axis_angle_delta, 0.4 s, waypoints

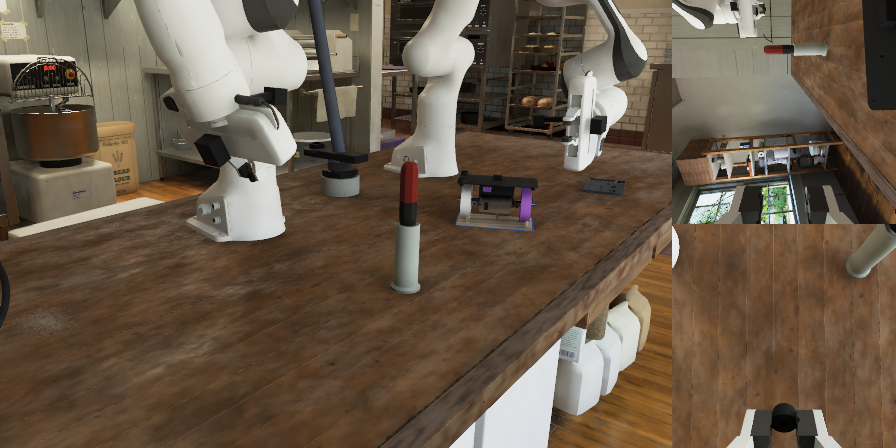R 333 -593 208, 0 45 -89, 100 0 0, 15. L 530 105 201, 1 -99 -12, 1 12 -99, 26. Camera 974 -1153 396, -62 72 -30, 76 65 0

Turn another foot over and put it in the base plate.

right position: 5.1 7.3 2.7; rotation: 1.00 -0.02 -0.01 10.5; gripper: 0.0
left position: 1.2 -3.8 -0.3; rotation: -1.00 0.08 -0.04 6.9
